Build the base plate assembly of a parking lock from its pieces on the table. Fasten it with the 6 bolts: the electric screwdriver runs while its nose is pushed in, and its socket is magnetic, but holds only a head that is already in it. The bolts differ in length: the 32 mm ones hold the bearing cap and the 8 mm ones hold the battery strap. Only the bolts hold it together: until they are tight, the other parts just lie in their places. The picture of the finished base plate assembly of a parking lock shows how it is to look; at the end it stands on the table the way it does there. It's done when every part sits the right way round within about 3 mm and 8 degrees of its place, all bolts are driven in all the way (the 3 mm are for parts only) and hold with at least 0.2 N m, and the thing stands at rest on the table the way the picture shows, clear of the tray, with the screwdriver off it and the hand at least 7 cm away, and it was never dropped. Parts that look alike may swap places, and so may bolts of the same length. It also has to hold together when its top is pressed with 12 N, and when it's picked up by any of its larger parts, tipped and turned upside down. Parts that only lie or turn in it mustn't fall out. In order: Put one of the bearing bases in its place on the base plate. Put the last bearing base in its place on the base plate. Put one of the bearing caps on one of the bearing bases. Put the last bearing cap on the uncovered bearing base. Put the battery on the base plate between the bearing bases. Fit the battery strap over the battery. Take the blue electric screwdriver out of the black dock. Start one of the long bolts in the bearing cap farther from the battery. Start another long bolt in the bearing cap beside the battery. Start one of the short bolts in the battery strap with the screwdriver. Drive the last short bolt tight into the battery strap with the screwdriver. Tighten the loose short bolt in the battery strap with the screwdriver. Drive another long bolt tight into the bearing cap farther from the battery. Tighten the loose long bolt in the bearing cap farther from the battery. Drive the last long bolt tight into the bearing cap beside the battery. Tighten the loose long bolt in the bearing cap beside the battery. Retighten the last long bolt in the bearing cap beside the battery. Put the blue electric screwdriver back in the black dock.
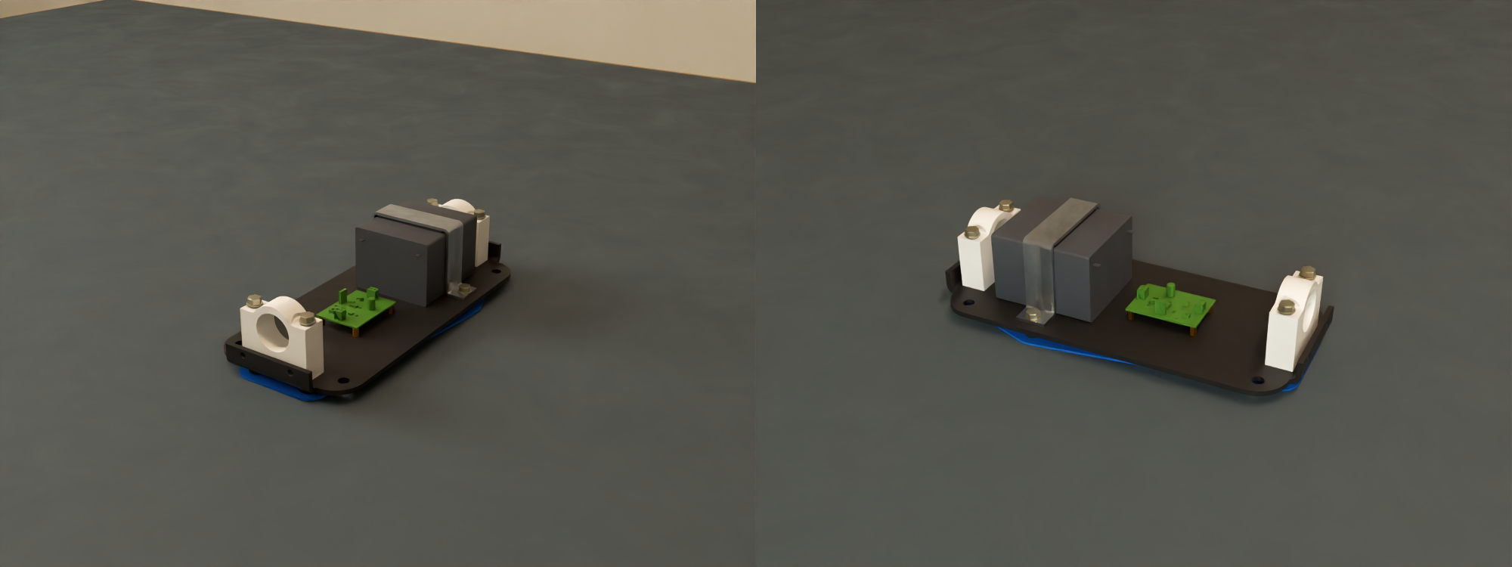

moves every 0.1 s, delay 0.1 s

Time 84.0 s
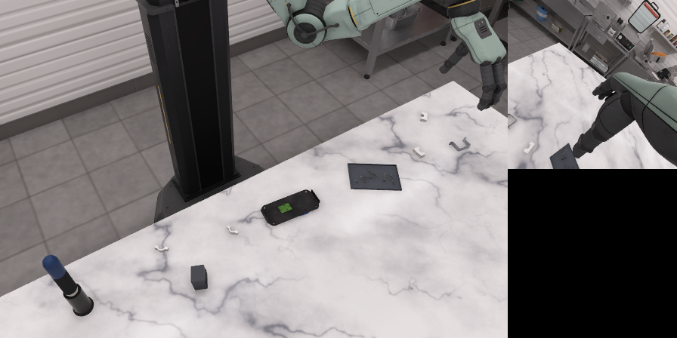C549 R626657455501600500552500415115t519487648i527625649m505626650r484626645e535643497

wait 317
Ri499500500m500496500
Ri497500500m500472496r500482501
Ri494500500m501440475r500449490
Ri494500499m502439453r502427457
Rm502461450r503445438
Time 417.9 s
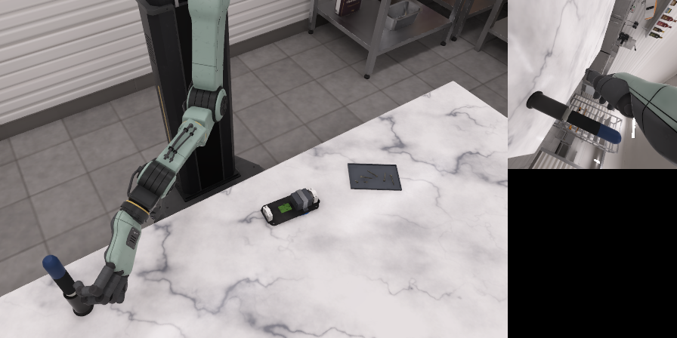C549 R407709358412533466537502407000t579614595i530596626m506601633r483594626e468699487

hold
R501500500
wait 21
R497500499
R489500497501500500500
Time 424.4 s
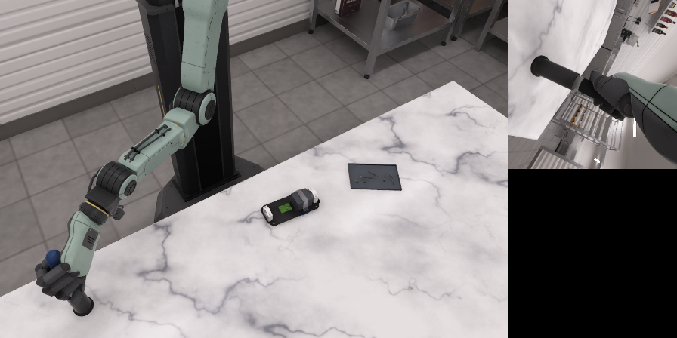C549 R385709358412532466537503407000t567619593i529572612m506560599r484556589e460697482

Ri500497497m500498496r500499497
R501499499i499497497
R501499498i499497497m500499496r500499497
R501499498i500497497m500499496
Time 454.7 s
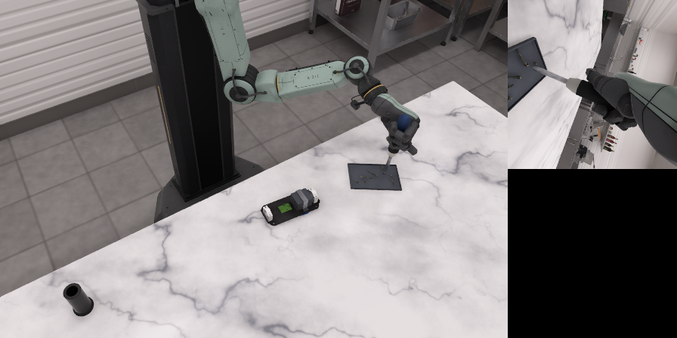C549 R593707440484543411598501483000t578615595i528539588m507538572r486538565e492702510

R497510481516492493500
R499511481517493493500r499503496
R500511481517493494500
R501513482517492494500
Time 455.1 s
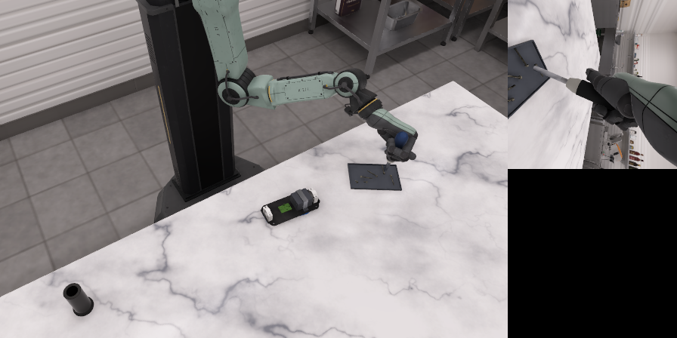C549 R593712431499564423600494493000t578615595i528539588m507538572r486538564e489702508

R501515483517492493500
R502516484517493493500
R504517486517493494500
R505519487517492494500r499503496
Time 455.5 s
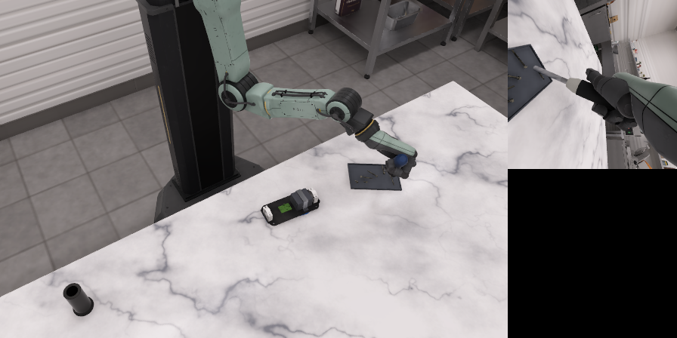C549 R594720424513580442599485502000t578615595i528539588m507538572r486538564e491701502

R505519488516492494500
R505519490517493494500
R505519492517493494500i500500495
R505520493517492494500
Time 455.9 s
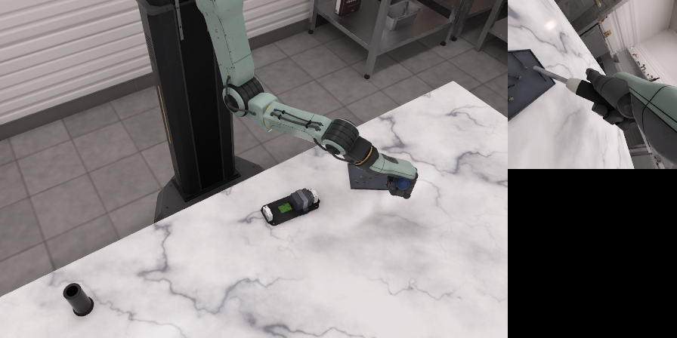C549 R597729420526590465596475508000t578615595i528539588m507538572r485538564e494699494

R506520494517493494500
R507520495516493494500
R507520497516493494500r499503496
R507518499514494495500
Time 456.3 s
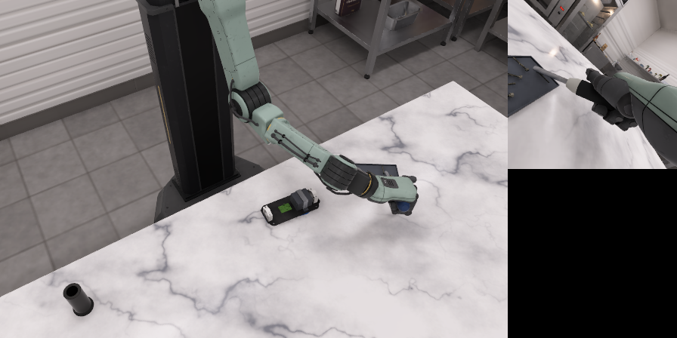C549 R600739418537592490592464512000t578615595i528539588m507537572r485538564e499696483

R505515500510496496500
R503512501506498498500i500500495
R501510501502499500500
R500505500
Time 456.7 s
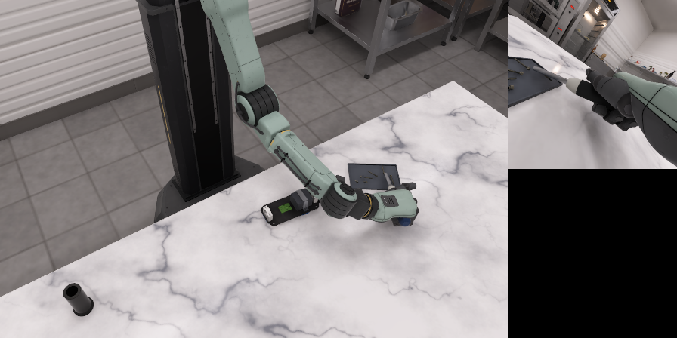C549 R603746418543590508589456512000t578615595i528539588m507537571r485538564e503691475

hold
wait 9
R500499500
hold
hold
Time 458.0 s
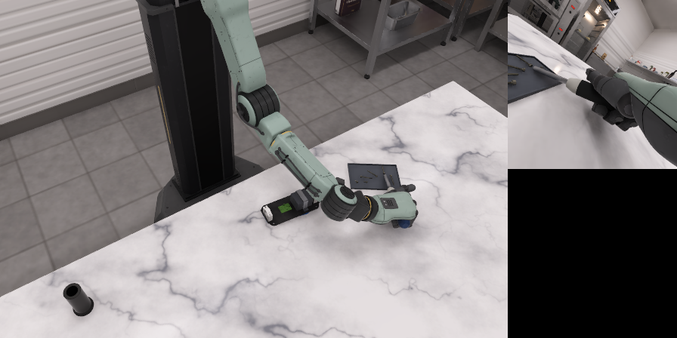C549 R603748418543590507589456512000t578615595i528539587m507537571r485538564e503691474

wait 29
R499499501
R499499502
R500500503
R500499504
R500499504
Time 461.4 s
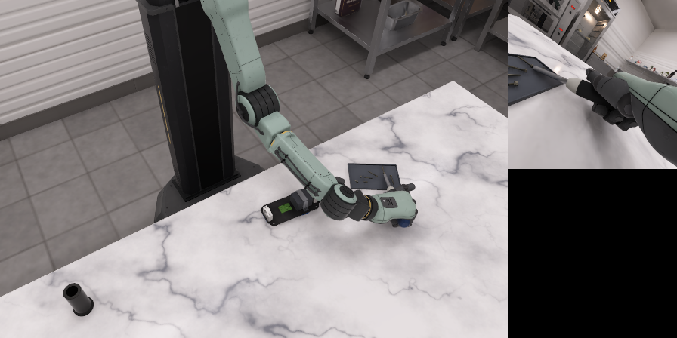C549 R603748419543590508589456512000t578615595i528539587m507537571r485538564e503691475

R500499504
R500499504
hold
R499500502500500501500
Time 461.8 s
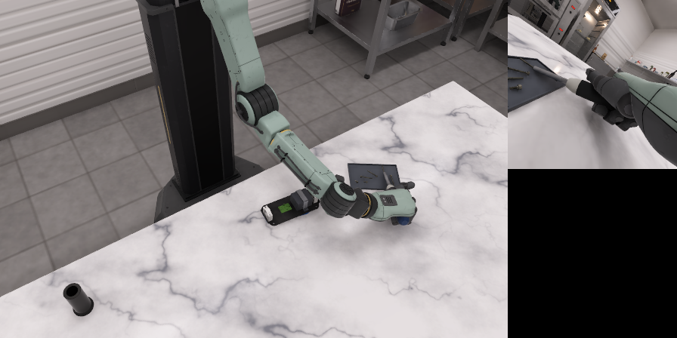C549 R603748421543590507589456512000t578615595i528539587m507537571r485538564e503692476

R497501502500501506500
R495501502500503512500
R494501502500504515500
R494501501500505516500
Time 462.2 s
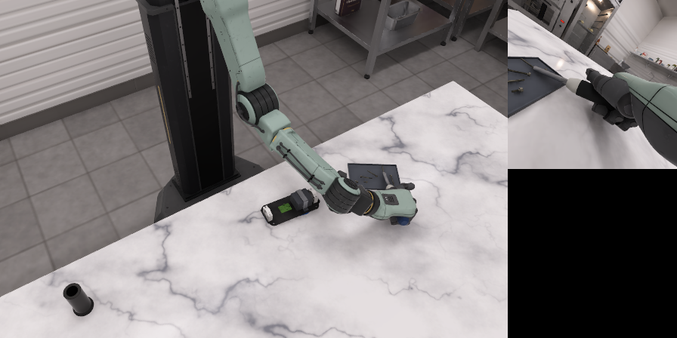C549 R601749421533594507594467509000t578615595i528539587m507537571r485538564e503692477

R494501501500505516500
R494501502500505516500
R494500502500505516500
R494499503500504516500
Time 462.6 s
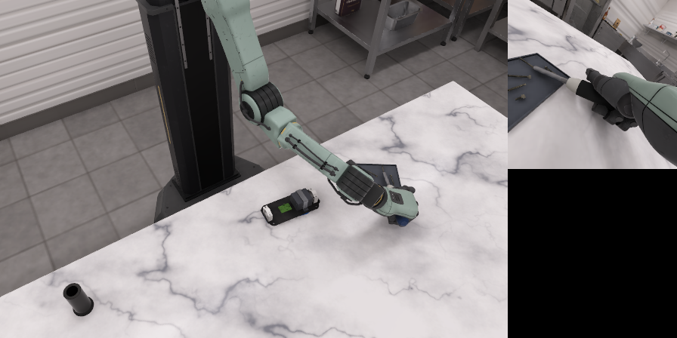C549 R597750421511599507599489502000t578615595i528539587m507537571r485538564e506691477

R494498503499504516500
R494498502499505516500
R494498503500505516500
R494498503500504515500
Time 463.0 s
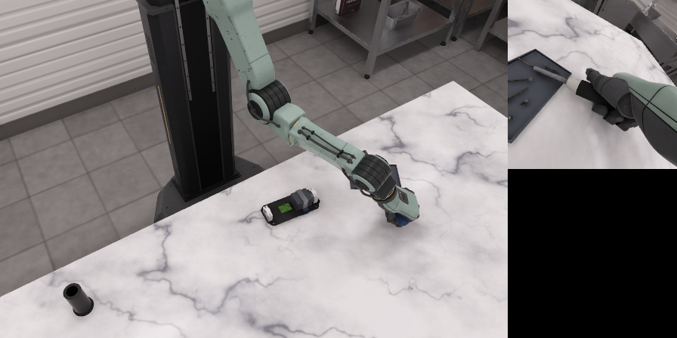C549 R594749421488599508599512495000t578615595i528539587m507537571r485538563e510689476

R494497503500504515500
R495497503500504515500
R497497503499502510500
R499498502499500504500
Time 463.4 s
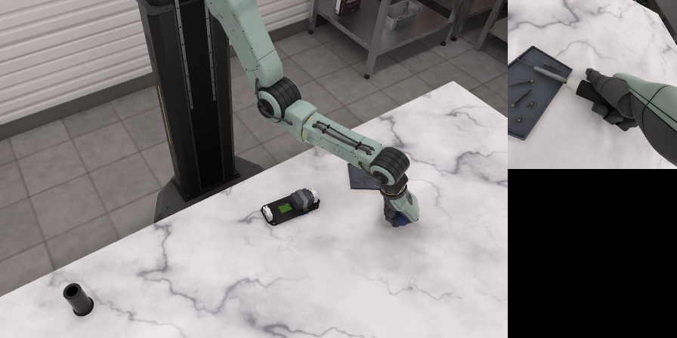C549 R590748421469594510594533489000t578615595i528539587m507538571r485538563e517685474

R499499500
R499499497
R500499494
R500499492
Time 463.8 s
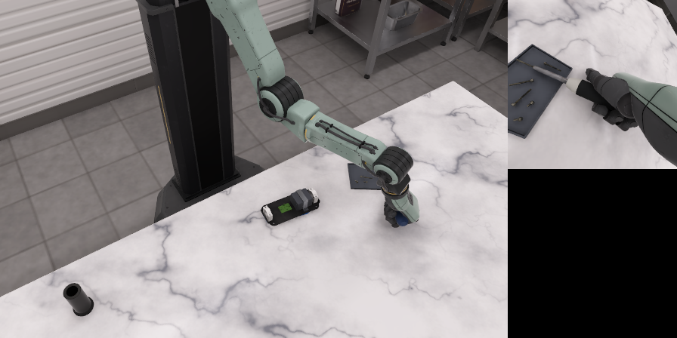C549 R590748421467594510593534489000t578615595i528539587m507538571r485538563e518684473

R500499494
hold
R500499500
hold
hold
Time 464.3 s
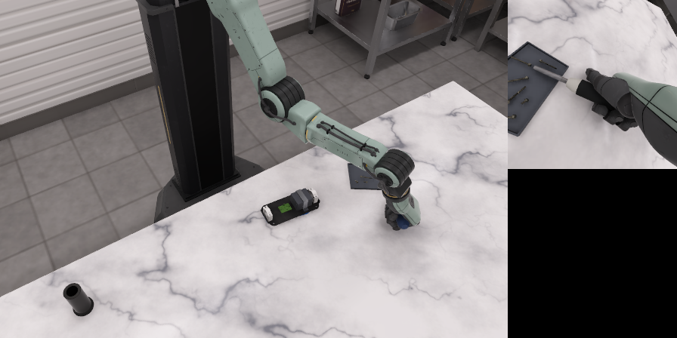C549 R590748419467594510593534489000t578615595i528539587m507538571r485538563e519683472

hold
hold
hold
hold
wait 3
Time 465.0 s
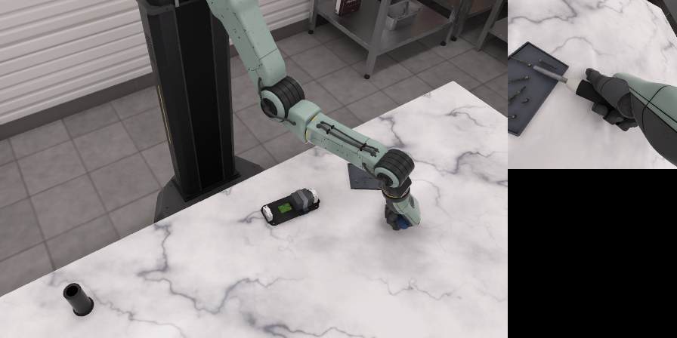C549 R590748419467594510593534489000t578615595i528539587m507538571r485538563e519683472

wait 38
R501499500499500498500
R502499500499498493500
R503500500499497490500
R502500501
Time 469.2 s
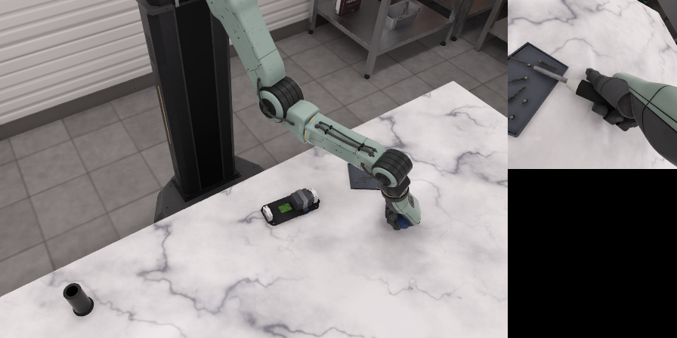C549 R591748419471595509595530490000t578615595i528539587m507538571r485538563e517684472

R501500503500500498500
R501500505
R500500505
R500499504i500500495
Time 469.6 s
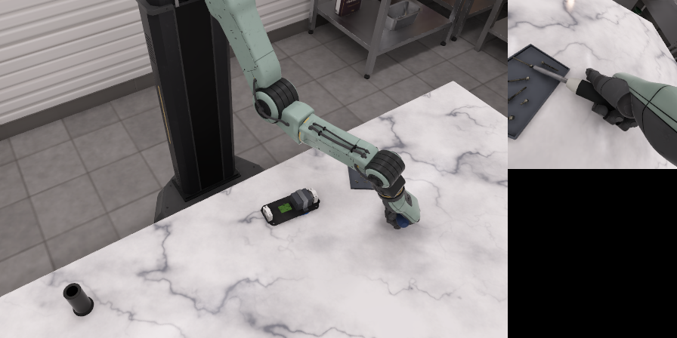C549 R592749420476597508596525491000t578615595i528539587m507538571r485538563e515686474

R499499503
R499499503
R501499502500499498500
R503500501500497492500
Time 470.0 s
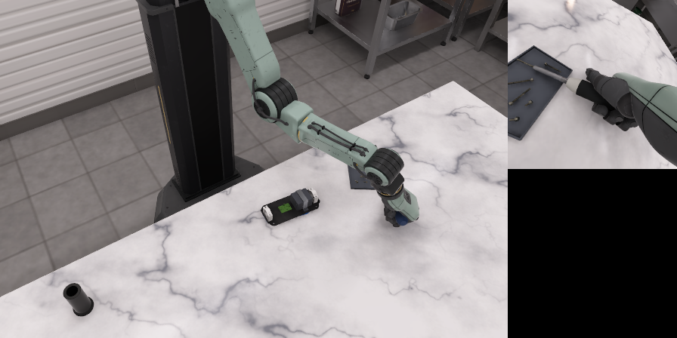C549 R591749421476597508596525491000t578615595i528539587m507538571r485538563e514687475

R505501500499496487500r499503496
R505501500499496485500
R505500500499495485500
R506500500499495484500
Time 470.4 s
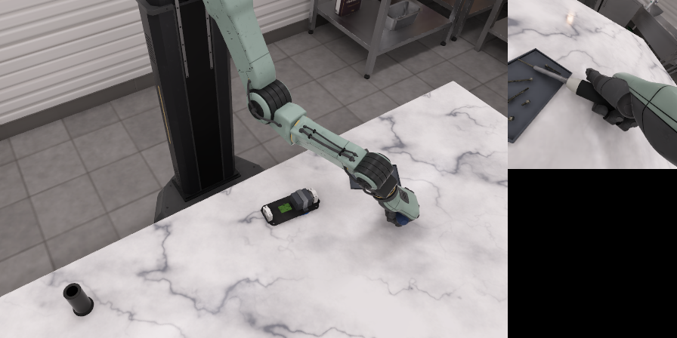C549 R594749421491599507600509496000t578615595i528539587m507537571r485538563e510689476

R506500500499496484500
R505500500499496485500
R505499500499495485500
R506499501499495484500
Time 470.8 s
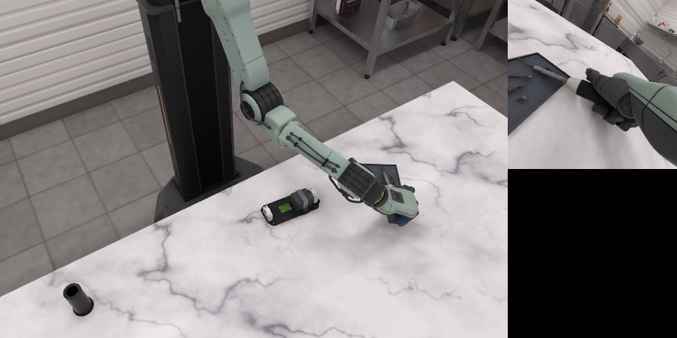C549 R598749421514599506599486503000t578615595i528539587m507537571r485538563e505692478

R506499501499496484500
R506498501499496485500
R506498501499495485500
R506498501499495485500
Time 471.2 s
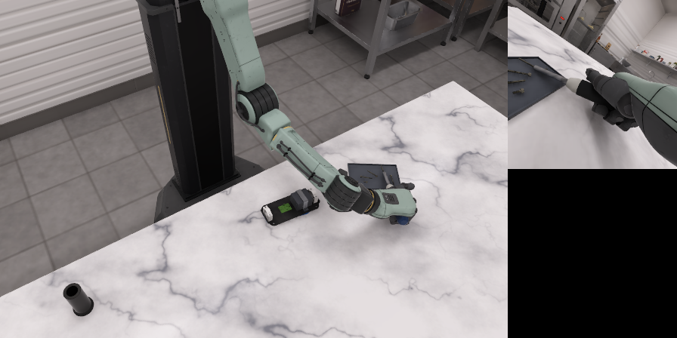C549 R601748421536593506593464510000t578615595i528539586m507537571r485538563e503692477

R505497501499496487500
R502497500499498492500
hold
R500499498
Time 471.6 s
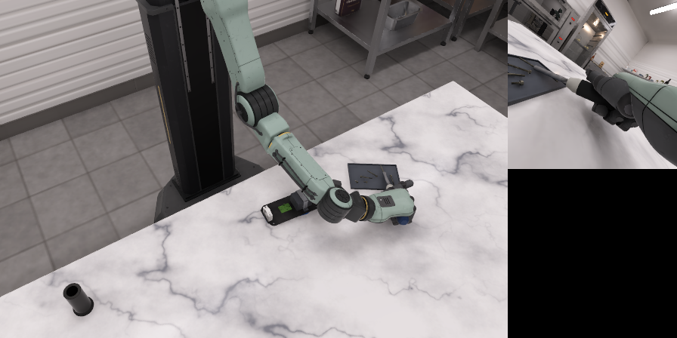C549 R604747421552585508584448515000t578615595i528539586m507537571r485538563e502692475

R500499495
R500499492
R500499493
R500499496
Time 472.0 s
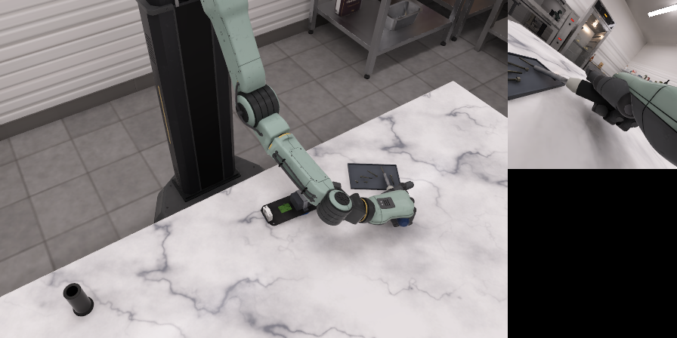C549 R604747419552585508584447515000t578615595i528539586m507537571r485538563e503691473

hold
hold
hold
R500499500500500501500
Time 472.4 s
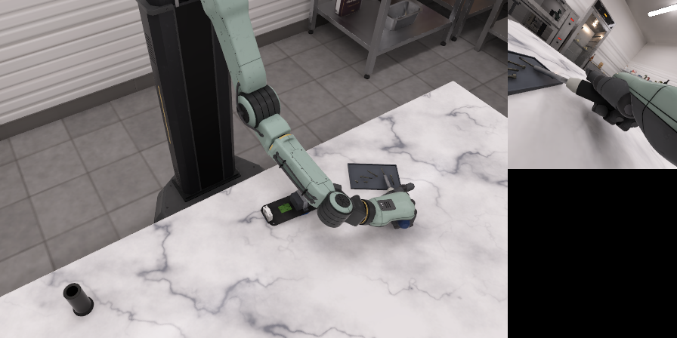C549 R604747418552585508584447515000t578615595i528539586m507537571r485538563e503690472

hold
hold
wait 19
R500495500
R500485501
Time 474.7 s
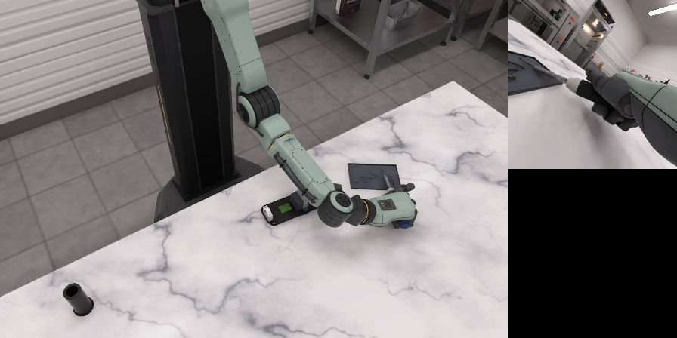C549 R604747418551585508584448515000t578615595i528539586m507537571r485538563e504690472

R499473501499500500500
R496462500496500501500
R490458496493500501500
R479463490490500500500
